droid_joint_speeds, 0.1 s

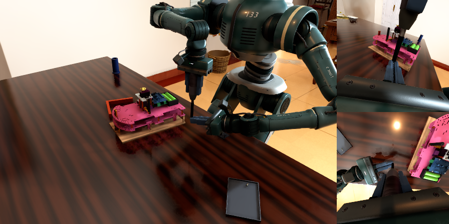R joints 96 0 -90 79 -85 91 60, 433 84 221, 1 0 -100, 34 -94 0, 31. L joints 19 53 -48 106 -50 28 -86, 432 94 99, 34 -91 -22, -94 -35 0, 2. Torso joints 376. Base. Camera 1024 696 634, -53 -68 -51, -79 62 0

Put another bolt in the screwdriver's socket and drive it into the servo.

[0.00, 0.00, 0.00, 0.00, 0.00, 0.00, 0.00, 1.00, -0.03, -0.01, 0.03, -0.01, 0.01, 0.01, -0.05, 1.00, 0.000, 0.000, 0.000, 0.00]
